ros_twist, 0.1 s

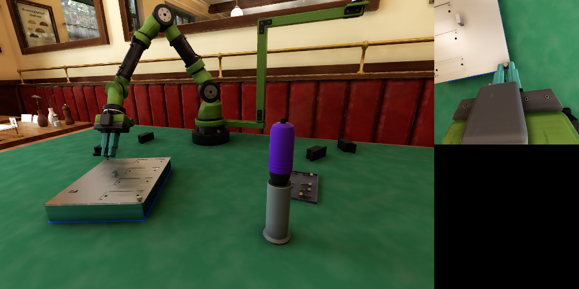R 393 -168 59, 51 18 -84, 35 -94 0, 11. Camera 831 410 283, -86 -40 -31, -40 91 -4

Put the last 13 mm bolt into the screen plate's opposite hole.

twist: {linear: {x: 0.002, y: 0.000, z: -0.013}, angular: {x: 0.00, y: 0.00, z: 0.00}}
gripper: {position: 0.000}
